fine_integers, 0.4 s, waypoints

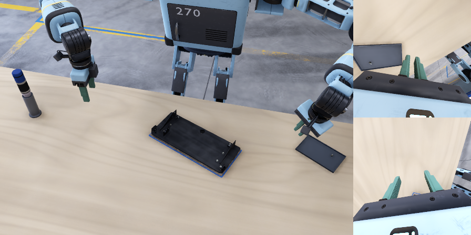R 472 -328 170, -1 1 -100, -99 -13 1, 62. L 410 415 88, -27 -18 -95, -62 -72 31, 12. Base. Camera 1260 165 959, -67 -15 -72, -22 97 1
47194,-32753,16953,-23600,20723,205,6212,40991,41488,8826,26788,-10046,-2713,1235,0,0,0

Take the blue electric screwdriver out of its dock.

47717,-47596,21617,-26939,16096,120,6212,41878,54136,5604,30635,-7497,-3957,1235,-1,-1,0
